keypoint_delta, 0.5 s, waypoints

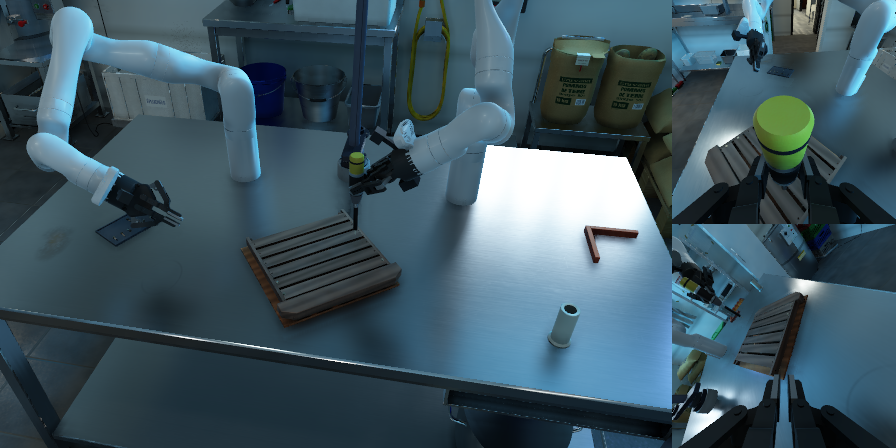R -391 770 1021, 86 47 -17, -48 67 -56, 8. L 55 666 1008, -78 59 23, 29 1 96, 31. Camera 914, 0 61 79, 100 0 0

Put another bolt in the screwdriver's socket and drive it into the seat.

R486491518489522495476533511 L549551507495499479511499539
